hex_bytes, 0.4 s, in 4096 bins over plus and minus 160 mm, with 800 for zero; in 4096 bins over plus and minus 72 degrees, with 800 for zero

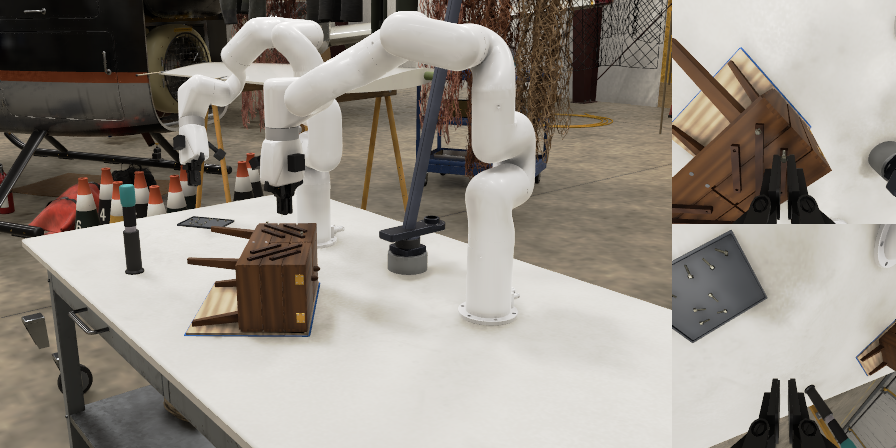R -424 470 2167, 6 88 -47, 65 -39 -65, 8. L -125 429 1682, 0 100 0, 70 0 72, 6. Camera 635, 0 27 96, 100 2 0

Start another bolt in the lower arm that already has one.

AFA5718A490C83054FE617FF800800800800800FFF
